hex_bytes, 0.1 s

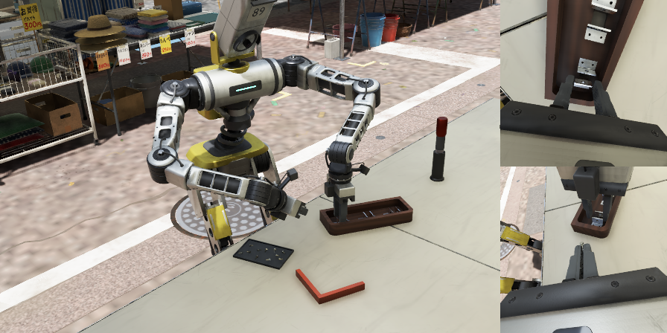R 99 834 1412, 58 61 54, 69 0 -73, 2. L 217 887 1462, 0 100 0, 22 0 -97, 33. Base. Camera 930, -3 43 90, 100 6 0

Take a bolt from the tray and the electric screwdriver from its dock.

800800800800800800F5D81B7F47778007FE7F2B27800800800
